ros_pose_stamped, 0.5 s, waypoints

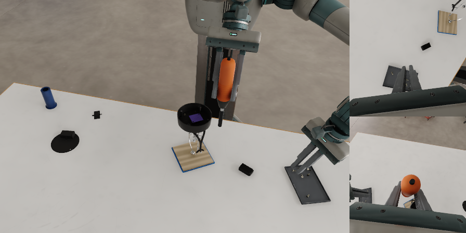R 650 89 1129, 57 0 -82, 0 -100 0, 36. L 616 343 866, 0 -29 -96, -68 -70 21, 11. Base. Camera 1274 125 1626, -71 -19 -68, -26 97 -1
right_pose: {position: {x: 0.6504, y: 0.0886, z: 1.1285}, orientation: {x: 0.955, y: 0.001, z: 0.298, w: 0.000}}
right_gripper: {position: 0.0365}
left_pose: {position: {x: 0.6164, y: 0.3425, z: 0.8662}, orientation: {x: 0.921, y: -0.363, z: 0.054, w: 0.134}}
left_gripper: {position: 0.0110}
base: {forward: 0.0000, left: 0.0000, turn_left: 0.000}

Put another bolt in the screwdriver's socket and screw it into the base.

right_pose: {position: {x: 0.6496, y: 0.0886, z: 1.1294}, orientation: {x: 0.955, y: 0.001, z: 0.297, w: 0.000}}
right_gripper: {position: 0.0265}
left_pose: {position: {x: 0.6332, y: 0.4053, z: 0.8046}, orientation: {x: 0.956, y: -0.292, z: -0.035, w: -0.005}}
